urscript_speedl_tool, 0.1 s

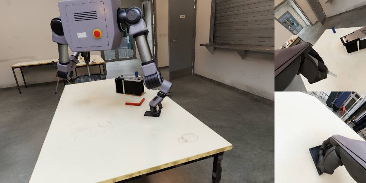R 98 593 1158, 4 100 -1, -93 4 -36, 0, tips 15 41 106, 21 52 107, 5 44 68, -11 40 60, -27 37 55. L -461 223 1569, 0 100 0, -20 0 -98, 25, tips 14 -18 124, 21 -57 126, 5 -58 125, -12 -43 56, -28 -40 50. Base. Camera 591, -2 33 94, 100 7 0

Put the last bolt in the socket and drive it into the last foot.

speedl(in_tool([0.000, 0.000, 0.000, 0.00, 0.00, 0.00]), a=5) # right
rq_move(255) # right
set_thumb([0.000, 0.000, 0.000]) # right
set_index([0.000, 0.000, 0.000]) # right
set_middle([0.000, 0.000, -0.009]) # right
set_ring([0.000, 0.000, 0.000]) # right
set_little([0.000, 0.000, 0.000]) # right
speedl(in_tool([0.000, 0.000, 0.000, 0.00, 0.00, 0.00]), a=5) # left
rq_move(227) # left
set_thumb([0.000, 0.000, 0.000]) # left
set_index([0.000, 0.000, 0.000]) # left
set_middle([0.000, 0.000, 0.000]) # left
set_ring([0.000, 0.000, 0.000]) # left
set_little([0.000, 0.000, 0.000]) # left
set_base([0.000, 0.000, 0.00])
